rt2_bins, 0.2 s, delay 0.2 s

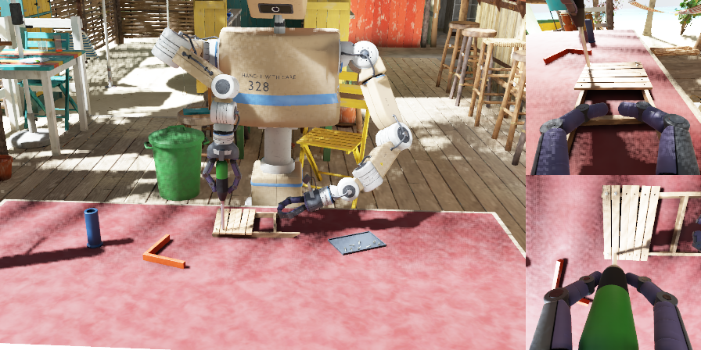R 398 -153 163, 0 -4 -100, 0 100 -4, 28, tips 0 -22 146, 0 22 146. L 323 9 55, 4 -94 -34, -100 -4 0, 12, tips 0 14 129, 0 -14 130. Base. Camera 1936 49 828, -93 -5 -37, -5 100 0

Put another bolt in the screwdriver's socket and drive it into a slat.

0 128 128 126 128 128 128 229 128 128 128 128 128 128 128 128 128 128 128 128 232 128 128 128 128 128 128 128 128 128
